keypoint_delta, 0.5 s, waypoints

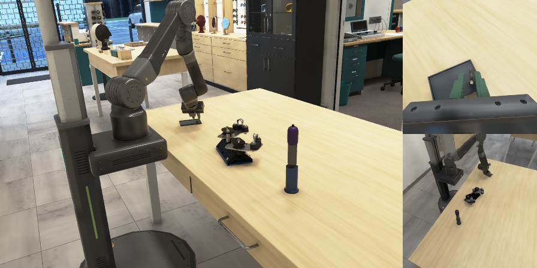R -65 580 1825, 12 73 68, 98 0 -18, 19. Base. Camera 619, -2 35 94, 100 7 0

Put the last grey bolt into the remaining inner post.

R503517498498500500498500501
